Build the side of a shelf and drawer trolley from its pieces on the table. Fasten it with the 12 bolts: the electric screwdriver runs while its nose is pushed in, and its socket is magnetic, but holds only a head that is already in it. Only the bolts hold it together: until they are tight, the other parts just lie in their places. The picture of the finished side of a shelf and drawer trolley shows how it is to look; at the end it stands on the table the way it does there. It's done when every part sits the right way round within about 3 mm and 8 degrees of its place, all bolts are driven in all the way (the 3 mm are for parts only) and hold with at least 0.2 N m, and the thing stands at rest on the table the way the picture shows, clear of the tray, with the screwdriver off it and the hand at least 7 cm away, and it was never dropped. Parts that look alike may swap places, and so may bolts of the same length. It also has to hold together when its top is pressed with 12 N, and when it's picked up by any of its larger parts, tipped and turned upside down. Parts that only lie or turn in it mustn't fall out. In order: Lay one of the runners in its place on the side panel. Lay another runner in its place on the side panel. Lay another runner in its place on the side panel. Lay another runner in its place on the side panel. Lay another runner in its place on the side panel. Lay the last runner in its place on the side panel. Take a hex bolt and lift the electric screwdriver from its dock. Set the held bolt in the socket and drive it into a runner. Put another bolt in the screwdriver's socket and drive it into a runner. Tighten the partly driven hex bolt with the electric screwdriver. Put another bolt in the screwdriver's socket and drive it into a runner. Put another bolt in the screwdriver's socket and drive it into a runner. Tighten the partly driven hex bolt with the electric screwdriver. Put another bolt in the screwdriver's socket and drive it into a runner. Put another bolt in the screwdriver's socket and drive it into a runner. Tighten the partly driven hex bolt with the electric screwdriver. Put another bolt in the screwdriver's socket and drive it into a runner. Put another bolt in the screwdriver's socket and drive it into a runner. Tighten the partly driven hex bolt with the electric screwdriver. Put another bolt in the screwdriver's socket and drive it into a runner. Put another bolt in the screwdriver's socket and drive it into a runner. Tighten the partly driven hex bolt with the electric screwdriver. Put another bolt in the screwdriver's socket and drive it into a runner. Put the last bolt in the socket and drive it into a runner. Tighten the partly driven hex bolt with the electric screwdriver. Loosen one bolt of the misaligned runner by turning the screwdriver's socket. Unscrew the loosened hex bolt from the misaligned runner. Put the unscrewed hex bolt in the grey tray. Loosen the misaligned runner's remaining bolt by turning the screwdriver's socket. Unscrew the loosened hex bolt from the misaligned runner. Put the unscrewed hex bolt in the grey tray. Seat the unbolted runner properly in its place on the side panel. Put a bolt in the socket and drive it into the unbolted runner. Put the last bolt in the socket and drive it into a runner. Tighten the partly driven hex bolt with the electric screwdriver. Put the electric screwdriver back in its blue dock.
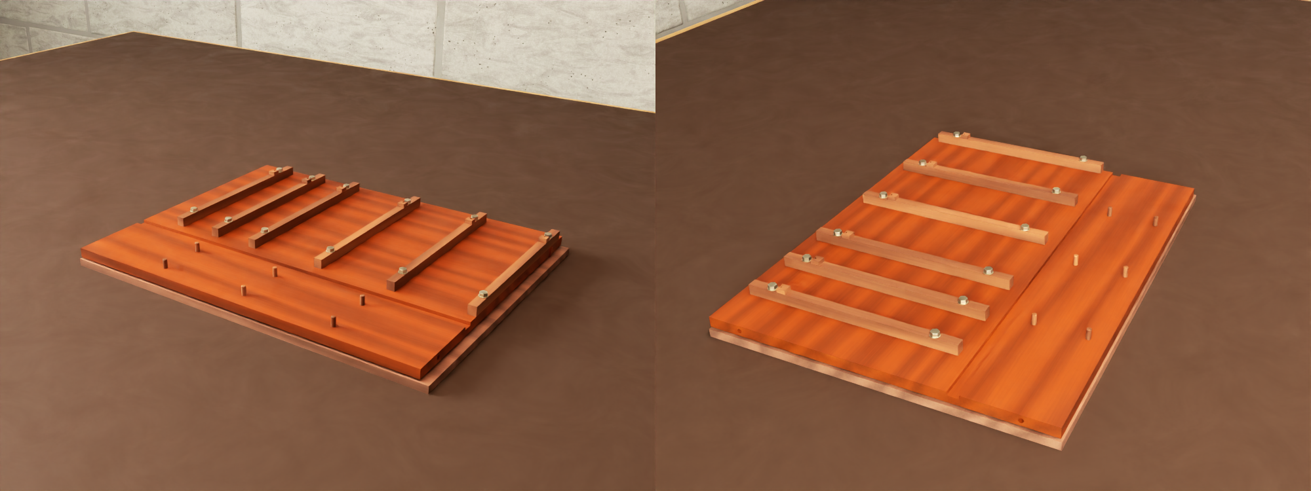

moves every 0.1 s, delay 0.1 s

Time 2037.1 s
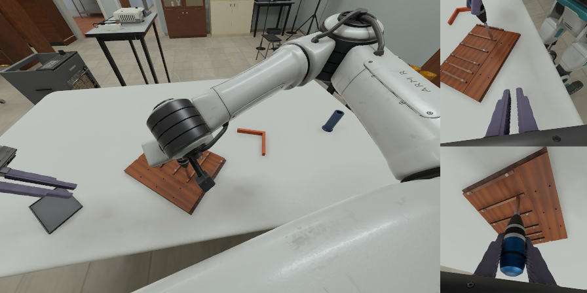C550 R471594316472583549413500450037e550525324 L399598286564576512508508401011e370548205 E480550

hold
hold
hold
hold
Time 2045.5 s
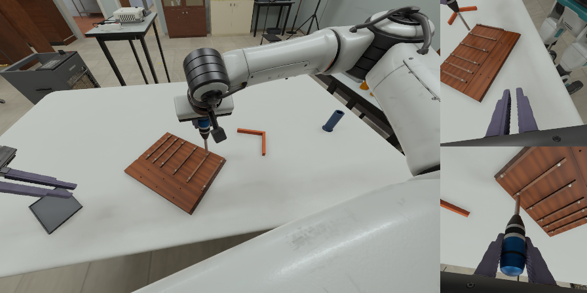C550 R486590343486583554404500474037e567525324 L399598286564576512508508401011e370548205 E480550

hold
R500499500
hold
hold
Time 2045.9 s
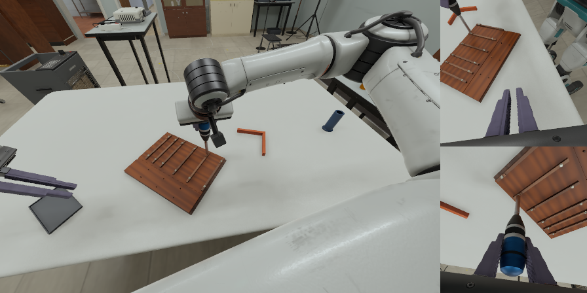C550 R486591343485583554403500474037e567526324 L399598286564576512508508401011e370548205 E480550

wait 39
R500500499
R500501500
R500502500
R500501500
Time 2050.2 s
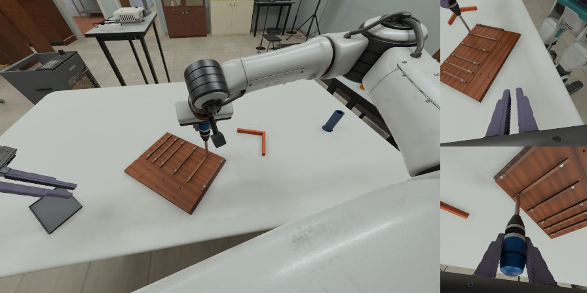C550 R486592343485583554403500474037e567526324 L399598286564576512508508401011e370548205 E480550

R500501499
R500501499
R501501499
hold
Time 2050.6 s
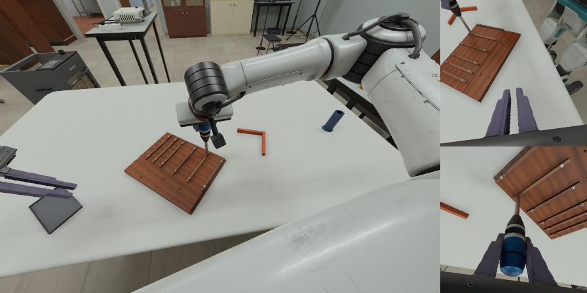C550 R486592343486583554403500474037e566527324 L399598286564576512508508401011e370548205 E480550

hold
hold
hold
hold
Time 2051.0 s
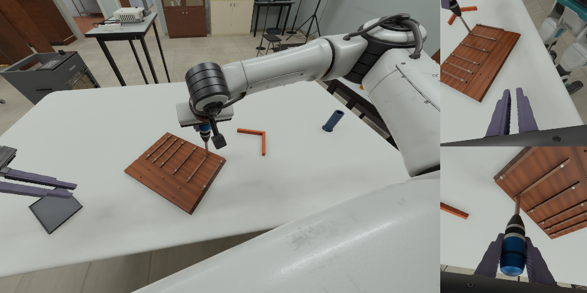C550 R486592343485582555403500474037e567527324 L399598286564576512508508401011e370548205 E480550

hold
hold
hold
hold
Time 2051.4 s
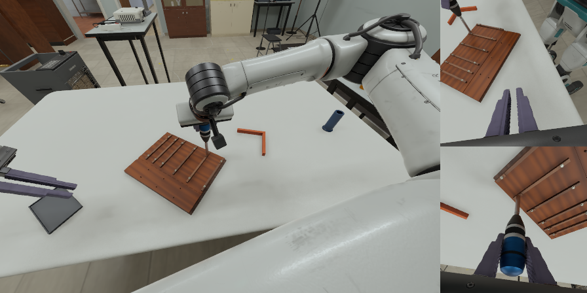C550 R486592343485582555403500474037e567527324 L399598286564576512508508401011e370548205 E480550

hold
hold
hold
hold
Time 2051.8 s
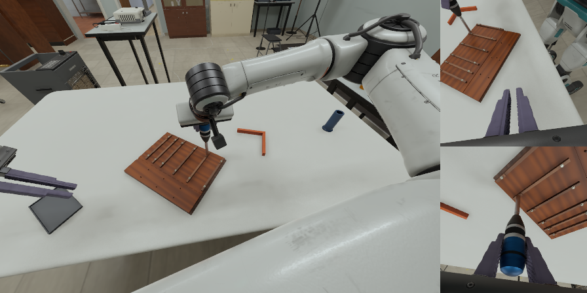C550 R486592343485582555403500474037e567527324 L399598286564576512508508401011e370548205 E480550

hold
hold
hold
hold
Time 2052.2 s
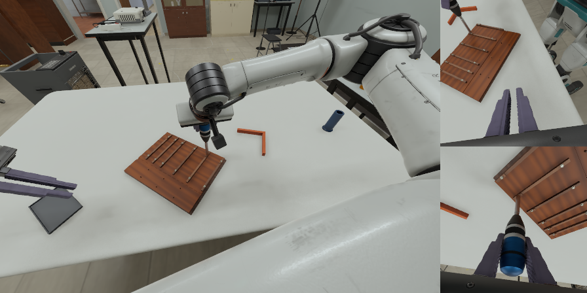C550 R486592343485582555403500474037e567527324 L399598286564576512508508401011e370548205 E480550

hold
hold
hold
hold
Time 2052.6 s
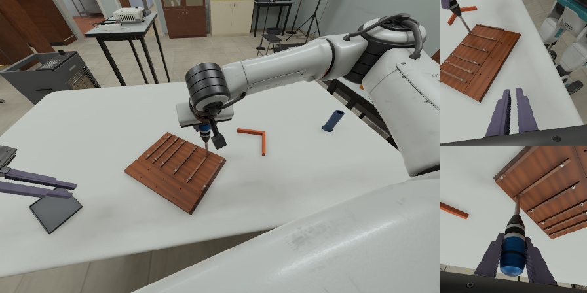C550 R486592343485582555403500474037e567527324 L399598286564576512508508401011e370548205 E480550

hold
hold
hold
hold
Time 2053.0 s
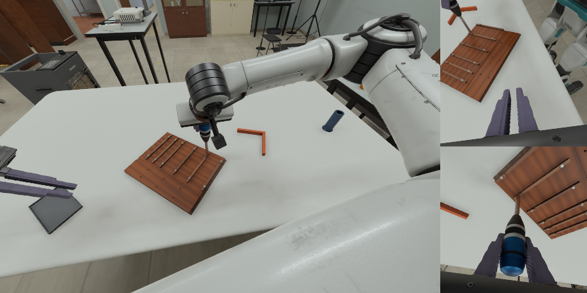C550 R486592343485582555403500474037e567527324 L399598286564576512508508401011e370548205 E480550

hold
hold
hold
hold
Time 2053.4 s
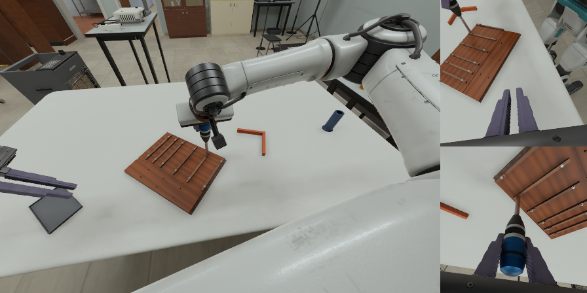C550 R486592343485582555403500474037e567527324 L399598286564576512508508401011e370548205 E480550

hold
hold
hold
hold
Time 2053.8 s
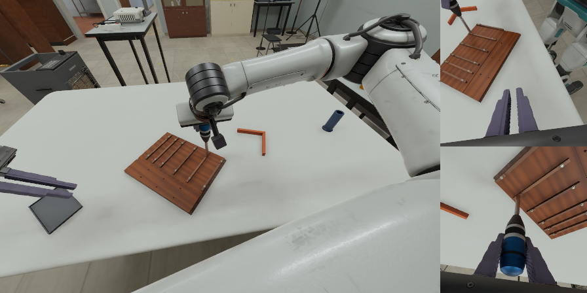C550 R486592343485582555403500474037e567527324 L399598286564576512508508401011e370548205 E480550

hold
hold
hold
hold
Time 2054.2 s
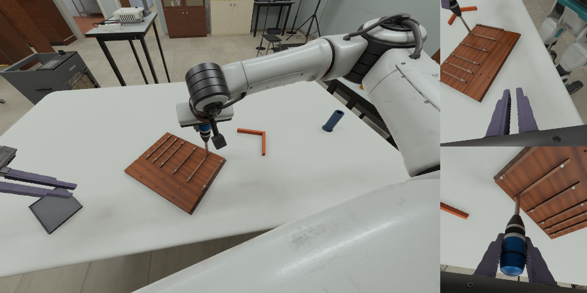C550 R486592343485582555403500474037e567527324 L399598286564576512508508401011e370548205 E480550

hold
hold
hold
hold
